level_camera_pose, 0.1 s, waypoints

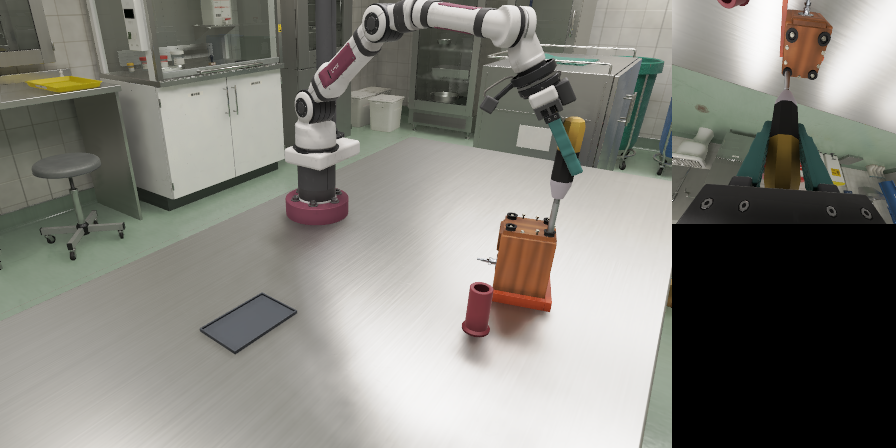R 395 249 760, 49 85 -18, 34 0 94, 34. Camera 530, 0 43 90, 100 0 0
R599562440549585482534500594034

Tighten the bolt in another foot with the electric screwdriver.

R599564440549585483533500594001
